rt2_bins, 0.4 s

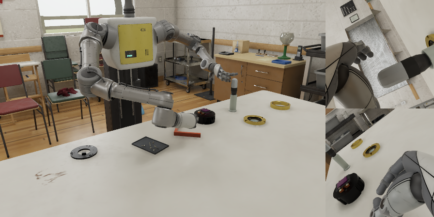R 580 3 99, -73 53 -43, 63 77 -10, 0, tips 18 39 122, 19 62 124, 7 47 81, -11 44 72. L 444 475 202, 86 49 -16, -50 86 -6, 104, tips 7 30 121, 24 -135 117, 7 -139 115, -11 -139 113. Base. Camera 1480 -739 583, -78 52 -35, 56 83 -2

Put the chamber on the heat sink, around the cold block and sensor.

0 128 128 128 128 128 128 255 128 128 128 128 128 128 128 128 128 128 128 128 164 162 169 105 132 172 0 130 132 126 128 125 127 128 127 129 128 131 130 128 128 128
